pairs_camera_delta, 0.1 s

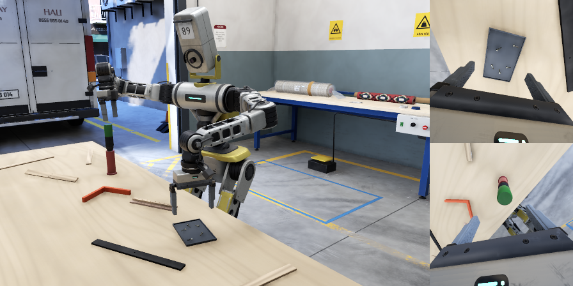R -471 -121 1615, 8 97 22, 11 -22 97, 101. L -67 199 1107, 0 97 24, -92 10 -38, 110. Base. Camera 1306, -1 -97 -24

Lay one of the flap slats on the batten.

R: position x=-32 y=+9 z=+42 rotation rx=+0.0 ry=+10.3 rz=+1.7 grip=-2 | L: position x=+0 y=+0 z=+0 rotation rx=+0.0 ry=+0.0 rz=+0.0
